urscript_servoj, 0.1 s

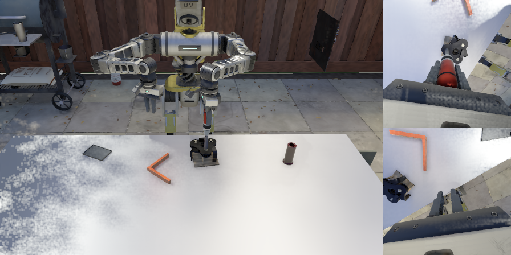R joints 87 43 -77 103 -90 101 79, 441 -181 970, 0 0 -100, -35 -94 0, 18. L joints 96 7 -83 48 -91 99 -41, 571 65 1004, 0 -1 -100, -99 -13 1, 33. Torso joints 379. Base. Camera 1594 -27 1685, -82 2 -58, 2 100 1
servoj([1.5110, 0.7560, -1.3413, 1.7940, -1.5696, 1.7652, 1.3858]) # right
rq_move(214) # right
servoj([1.6672, 0.1252, -1.4433, 0.8429, -1.5809, 1.7287, -0.7155]) # left
rq_move(178) # left
set_torso([0.379])
set_base([0.000, 0.000, 0.0000])

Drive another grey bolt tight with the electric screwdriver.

servoj([1.5111, 0.7567, -1.3409, 1.7935, -1.5692, 1.7647, 1.3843]) # right
servoj([1.6694, 0.1164, -1.4493, 0.8318, -1.5860, 1.7354, -0.7185]) # left
rq_move(200) # left
set_base([0.000, 0.000, 0.0002])
